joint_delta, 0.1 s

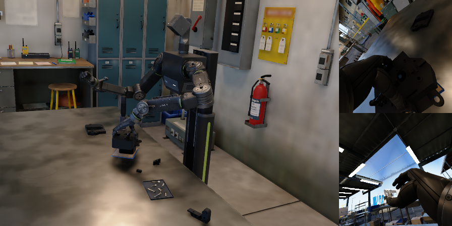R joints 20 29 -1 85 141 -48 -45, 578 -225 305, 26 97 0, 64 -17 75, 32, tips 13 17 104, 18 61 105, 3 61 105, -10 62 102, -23 63 92. L joints 59 69 -80 108 70 -38 8, 496 261 89, -1 -2 -100, -82 57 0, 81, tips 13 19 98, 18 -96 99, 4 -96 101, -10 -95 99, -24 -92 82. Torso joints 713. Base. Camera 1017 1779 699, -43 -86 -28, -90 43 6

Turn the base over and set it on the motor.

R500501500500500500501500t500500500i500500500m501500500r500500500l500500500 L493495497493493509500500t497476506i500518505m501510502r500509503l500499500 B500500500
